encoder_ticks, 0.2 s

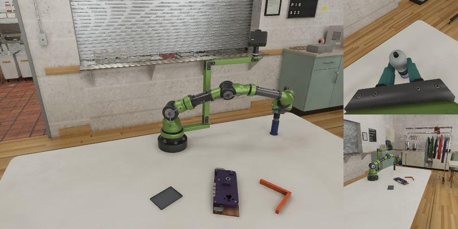R joints -58 61 25 45 4 83 67, 82 625 155, -65 37 -66, 50 87 0, 34. Camera 1160 -344 725, -88 26 -40, 29 96 -2
1384,2745,2329,2559,2096,2990,2811,34

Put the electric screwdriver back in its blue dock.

1385,2745,2330,2561,2098,2989,2810,70
